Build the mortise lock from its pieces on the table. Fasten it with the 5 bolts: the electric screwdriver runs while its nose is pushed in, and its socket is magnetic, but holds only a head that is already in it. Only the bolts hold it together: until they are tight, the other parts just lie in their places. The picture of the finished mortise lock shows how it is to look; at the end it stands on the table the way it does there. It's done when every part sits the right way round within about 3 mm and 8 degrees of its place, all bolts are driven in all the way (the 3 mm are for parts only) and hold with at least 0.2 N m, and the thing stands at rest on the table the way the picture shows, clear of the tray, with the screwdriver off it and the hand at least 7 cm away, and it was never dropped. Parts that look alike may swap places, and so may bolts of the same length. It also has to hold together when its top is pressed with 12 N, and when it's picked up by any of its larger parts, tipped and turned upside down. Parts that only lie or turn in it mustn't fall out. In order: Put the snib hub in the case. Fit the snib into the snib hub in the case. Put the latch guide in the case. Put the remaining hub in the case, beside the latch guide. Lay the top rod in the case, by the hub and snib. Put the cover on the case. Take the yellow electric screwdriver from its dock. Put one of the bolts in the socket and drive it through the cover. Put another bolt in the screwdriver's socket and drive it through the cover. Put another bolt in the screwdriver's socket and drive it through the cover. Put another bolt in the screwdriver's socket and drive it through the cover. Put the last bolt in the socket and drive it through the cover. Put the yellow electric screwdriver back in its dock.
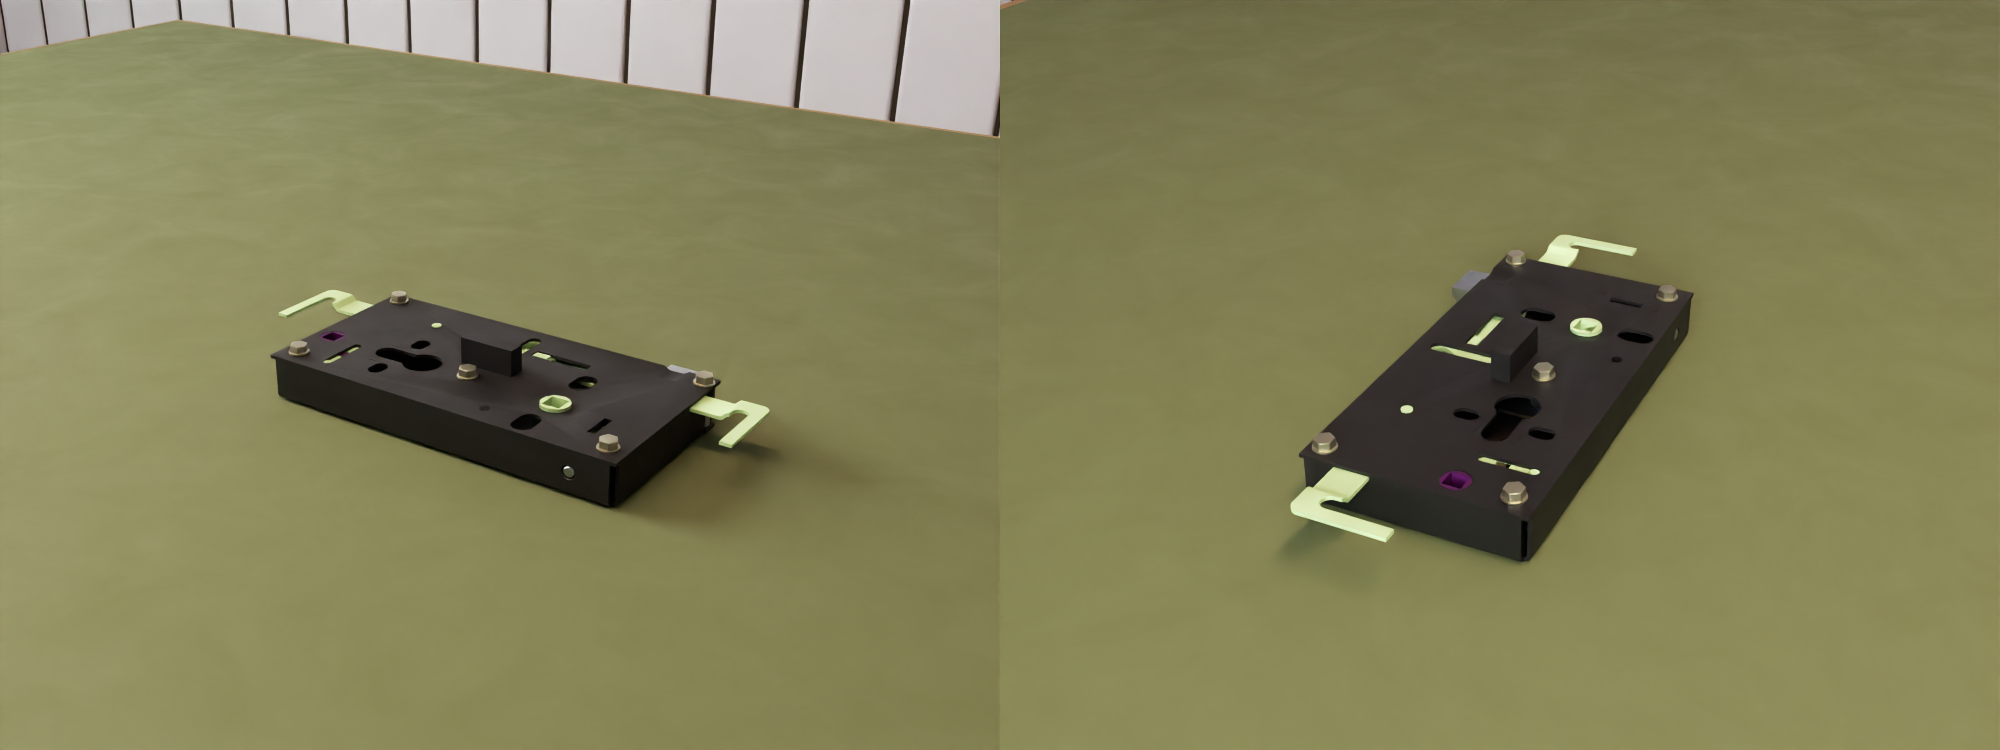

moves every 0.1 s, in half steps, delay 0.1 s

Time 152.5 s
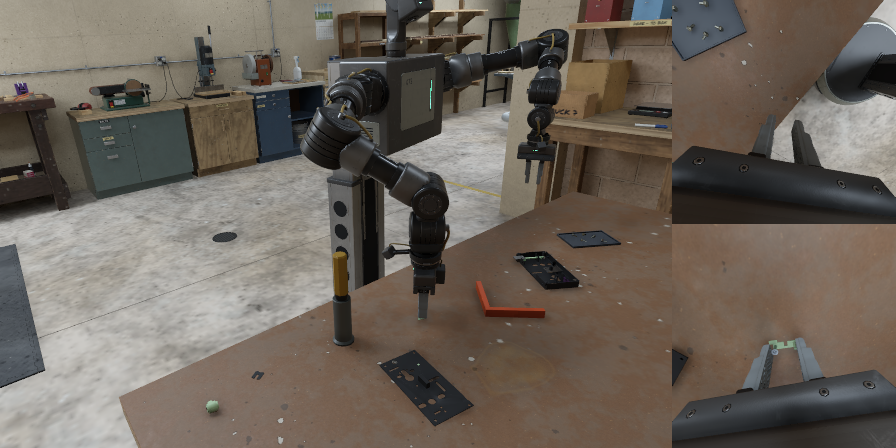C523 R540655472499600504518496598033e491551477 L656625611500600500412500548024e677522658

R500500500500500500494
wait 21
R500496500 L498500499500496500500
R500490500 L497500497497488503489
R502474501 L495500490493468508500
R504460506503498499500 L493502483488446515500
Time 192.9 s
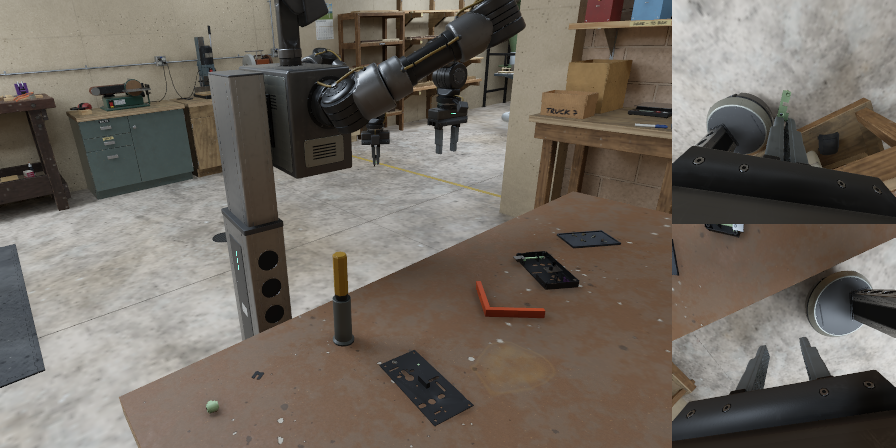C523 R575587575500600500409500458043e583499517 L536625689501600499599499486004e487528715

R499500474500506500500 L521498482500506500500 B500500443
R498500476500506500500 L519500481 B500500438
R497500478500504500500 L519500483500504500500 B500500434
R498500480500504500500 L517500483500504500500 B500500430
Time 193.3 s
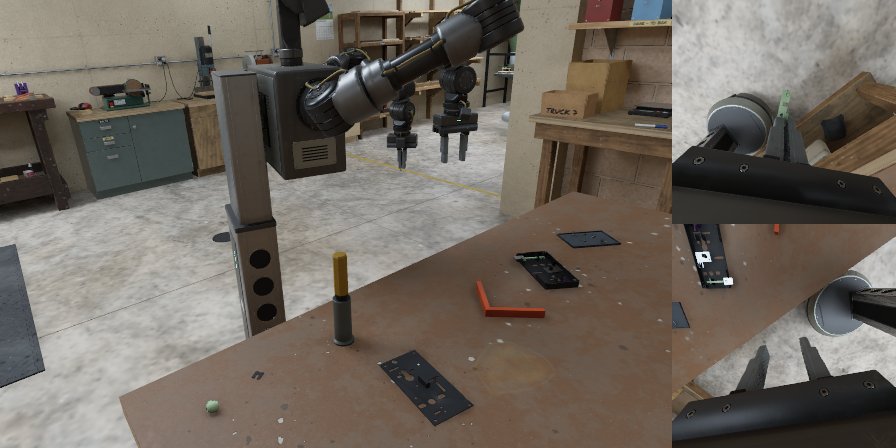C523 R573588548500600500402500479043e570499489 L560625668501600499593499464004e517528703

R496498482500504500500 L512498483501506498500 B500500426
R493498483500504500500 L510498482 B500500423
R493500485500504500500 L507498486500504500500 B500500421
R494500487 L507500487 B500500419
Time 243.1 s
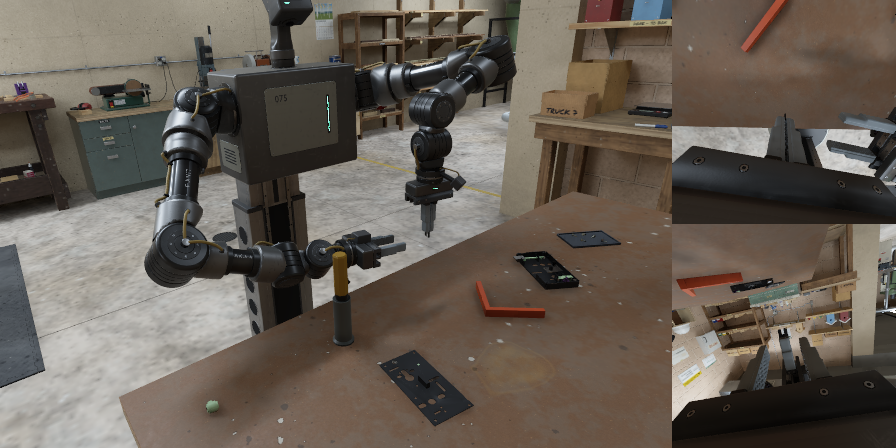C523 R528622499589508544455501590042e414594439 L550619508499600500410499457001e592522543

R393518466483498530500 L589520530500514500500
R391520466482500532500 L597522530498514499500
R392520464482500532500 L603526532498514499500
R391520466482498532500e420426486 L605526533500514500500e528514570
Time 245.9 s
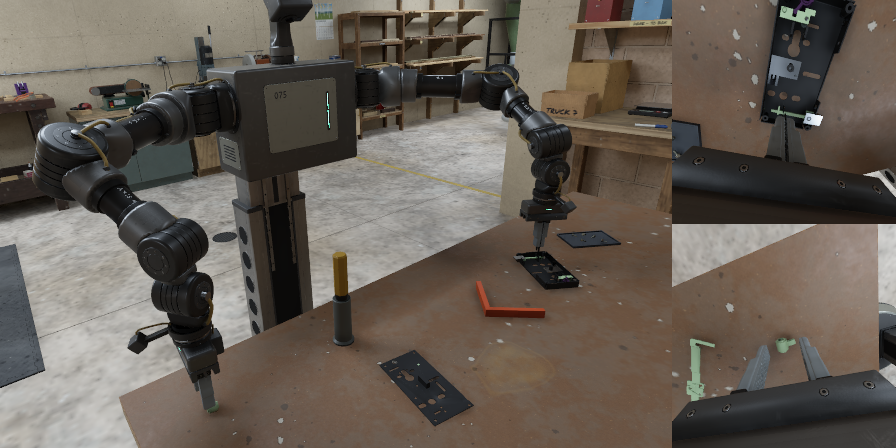C523 R430650403500600500447500585042e386545426 L632645534498600499400498494001e609542581

hold
hold
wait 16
L498504499
L496510499501498498500
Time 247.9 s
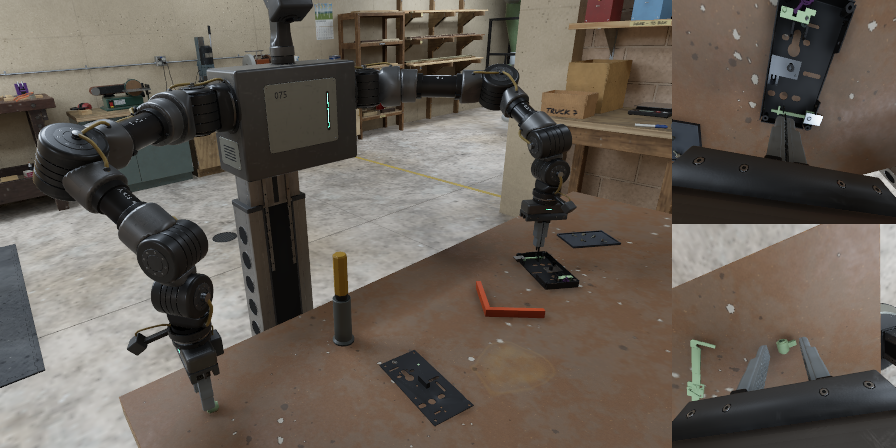C523 R430650403500600500447500585042e386545426 L631646534498600499400498494001e609542581

L496518499
L498518499
L500514500
L502510501
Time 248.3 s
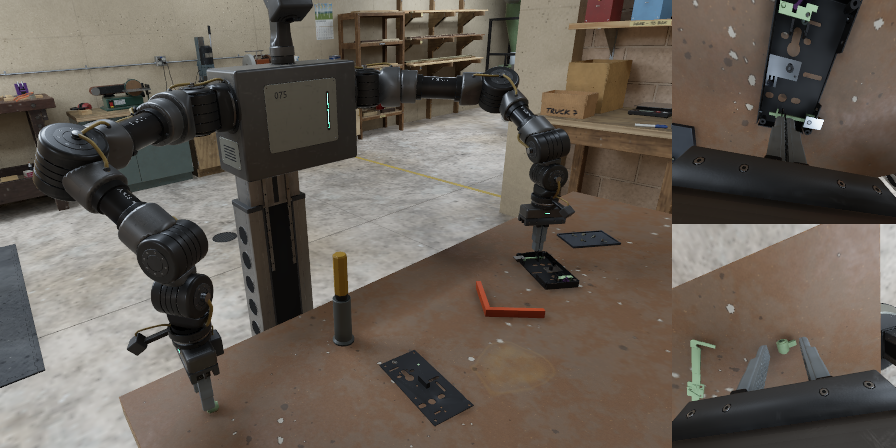C523 R430650403500600500447500585042e386545426 L631649534499600499400499493001e609544580

L500510500
L500508500
hold
hold
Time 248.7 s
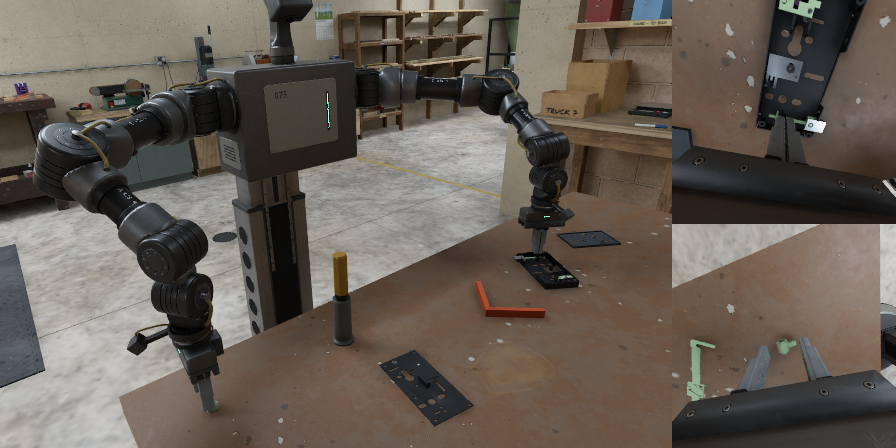C523 R430650403500600500447500585042e386545426 L631650534499600499400499493001e609545579

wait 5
L500502500
L502506501
L502508501
L502508501
L500506500
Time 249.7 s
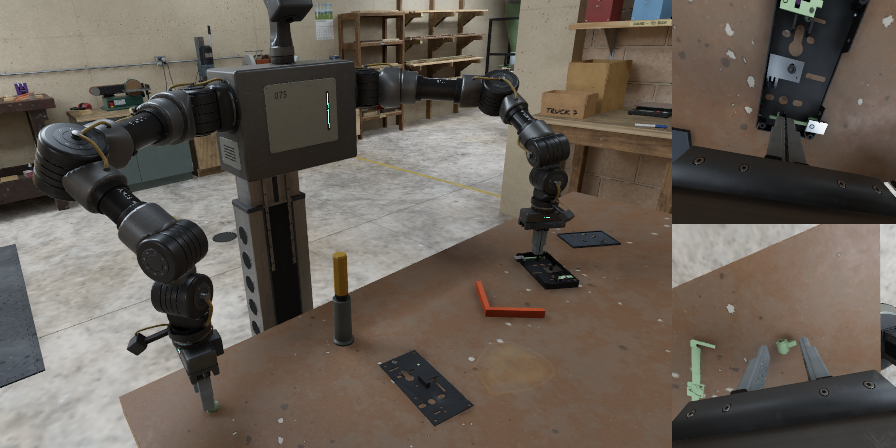C523 R430650403500600500447500585042e386545426 L631652534499600499400499493001e608546579

hold
L500500500
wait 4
L500500500500500500515
L500500500500500500506
hold
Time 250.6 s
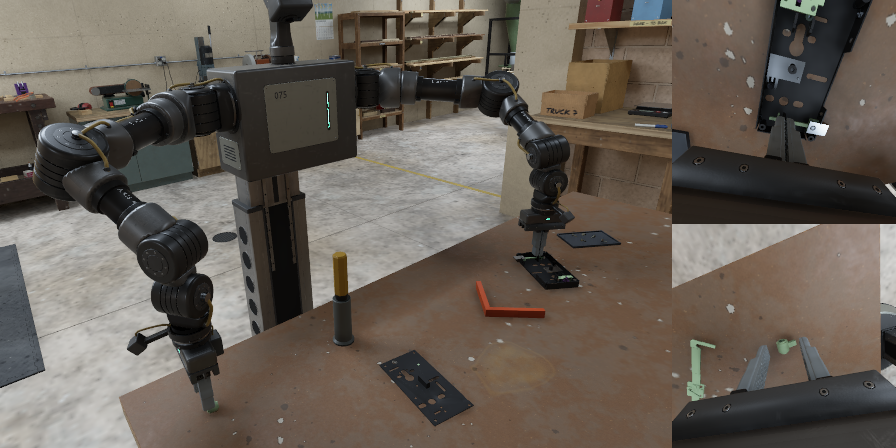C523 R430650403500600500447500585042e386545426 L632652534499600499400499493001e608546579

hold
L500500500500500500497
L500498500500500500503
L500494500
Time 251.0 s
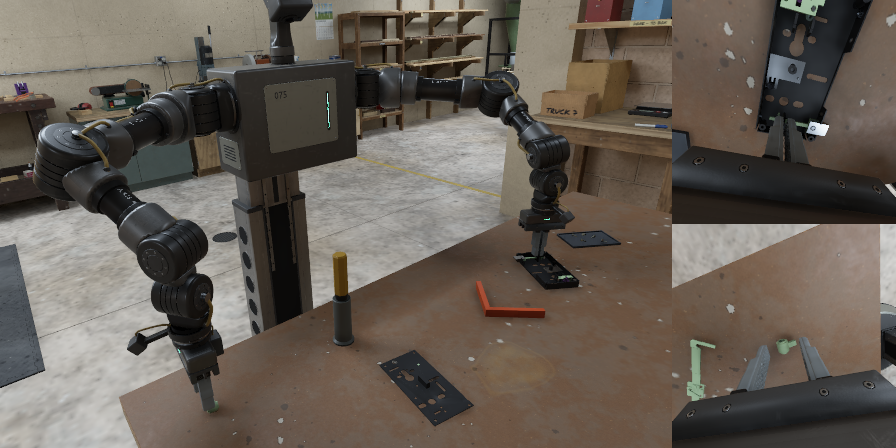C523 R430650403500600500447500585042e386545426 L632652534499600499400499493004e608546579

L500486500
L500478500
L500468500
L501466498
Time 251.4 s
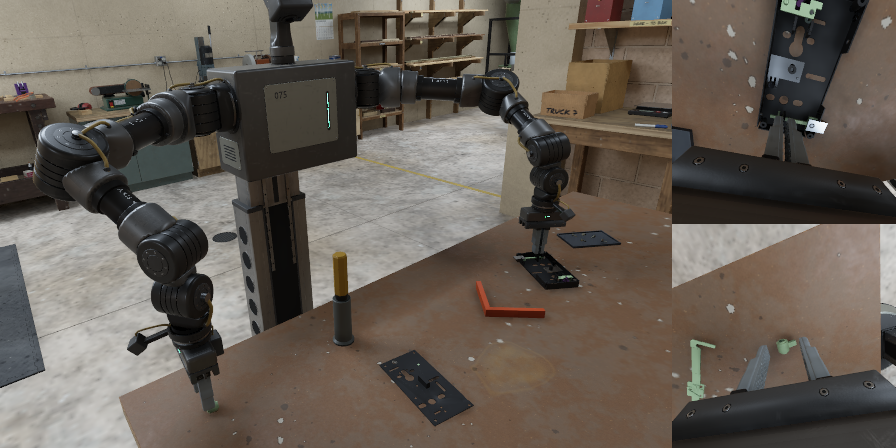C523 R430650403500600500447500585042e386545426 L632649534499600499400499493005e609544580

L500478500
L500492500
hold
hold
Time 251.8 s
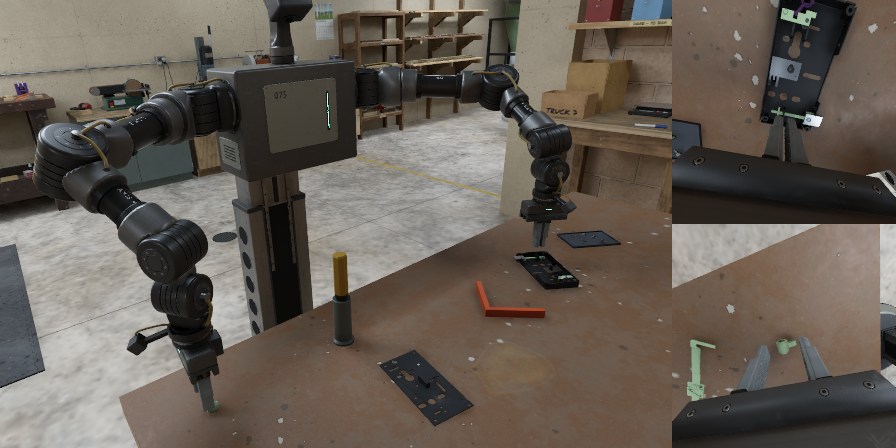C523 R430650403500600500447500585042e386545426 L632645534499600499400499493005e609542581

hold
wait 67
R499502502
R499510502
R501516504
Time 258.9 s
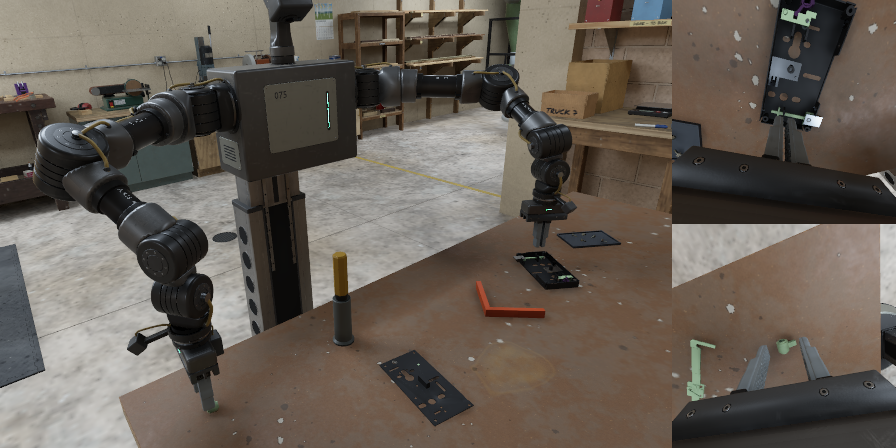C523 R430650403500600500447500585042e386545426 L632645534499600499400499493005e609542580

R501522503
R499524502
R499522502
R499518502
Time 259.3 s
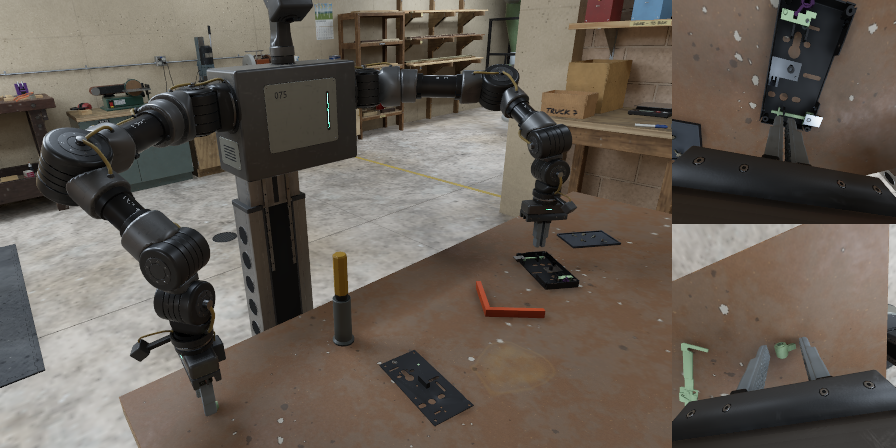C523 R430654404500600500448500585042e388548426 L632645534499600499400499493005e609542580

R500512500
R500506500
hold
R500502500
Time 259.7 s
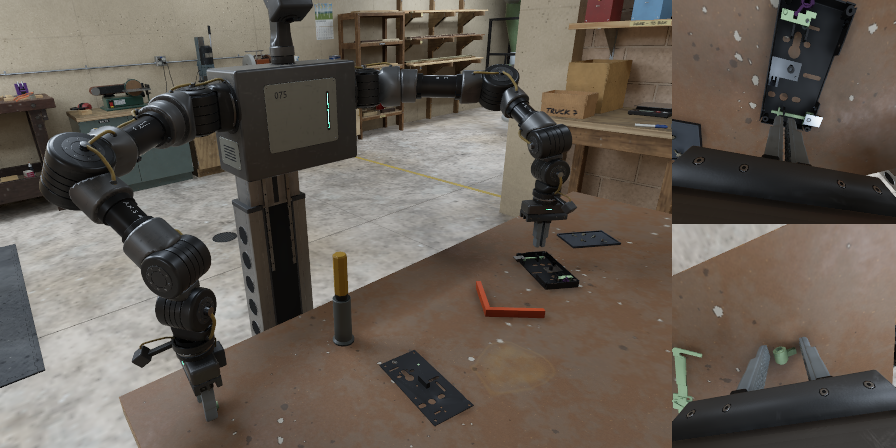C523 R431657404500600500448500585042e388549426 L632645534499600499400499493005e609542580

hold
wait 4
R500498500500500500495
hold
hold
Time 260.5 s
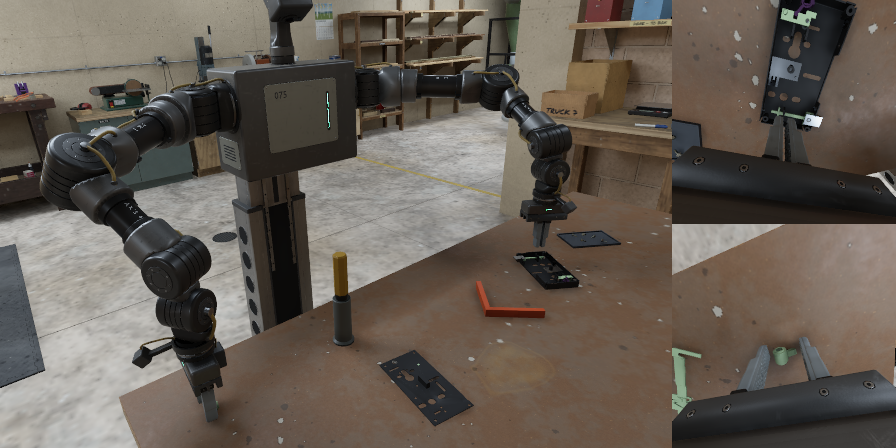C523 R431657404500600500447500585042e388549426 L632645534499600499400499493005e609542580

R500500500500500500495
R500500500500500500495
R500500500500500500495
R500500500500500500495
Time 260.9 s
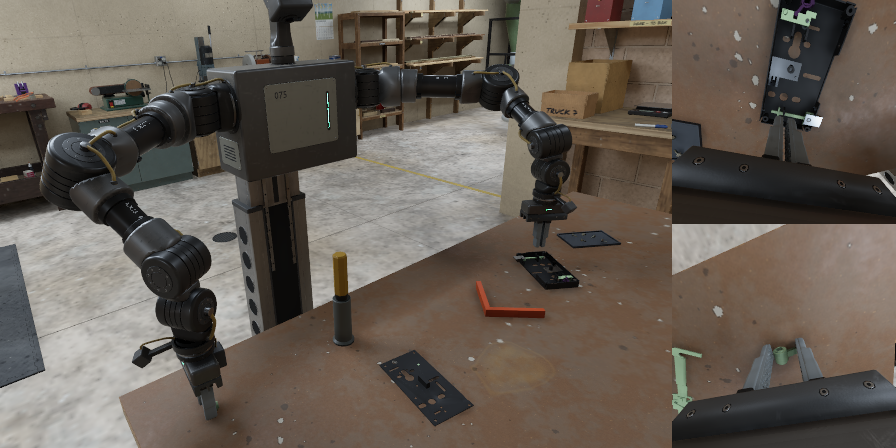C523 R431657404500600500447500585032e388549426 L632645534499600499400499493005e609542580

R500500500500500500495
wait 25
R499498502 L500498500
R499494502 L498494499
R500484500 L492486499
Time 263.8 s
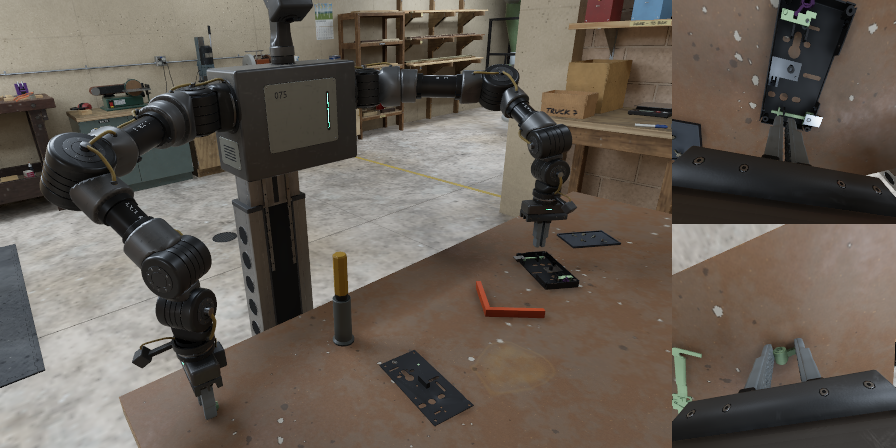C523 R431657404500600500447500585030e388549426 L632645533499600499400499493005e609542580

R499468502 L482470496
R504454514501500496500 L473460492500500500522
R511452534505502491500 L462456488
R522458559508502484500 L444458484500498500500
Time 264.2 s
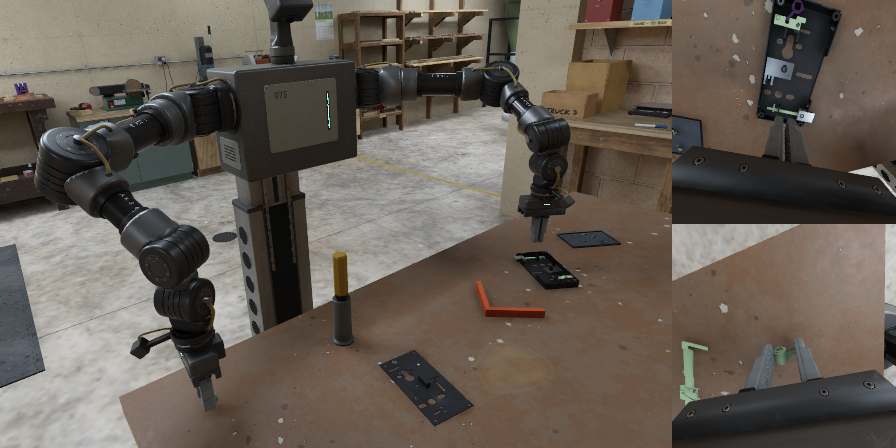C523 R431650406501600501448500585030e384545427 L628639532499600499400499493005e609538583

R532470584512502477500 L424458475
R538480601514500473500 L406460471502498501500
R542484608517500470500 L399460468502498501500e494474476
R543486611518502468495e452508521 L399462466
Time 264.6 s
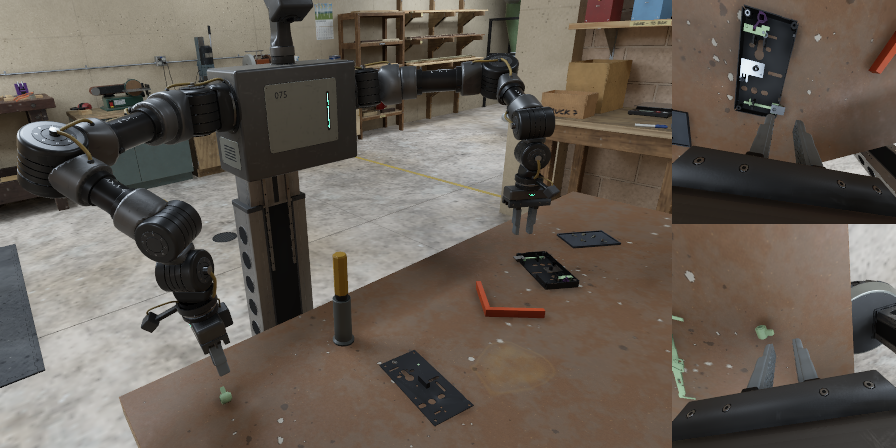C523 R437644420515599507449502586025e376544430 L614632528500600499400500492027e609534582

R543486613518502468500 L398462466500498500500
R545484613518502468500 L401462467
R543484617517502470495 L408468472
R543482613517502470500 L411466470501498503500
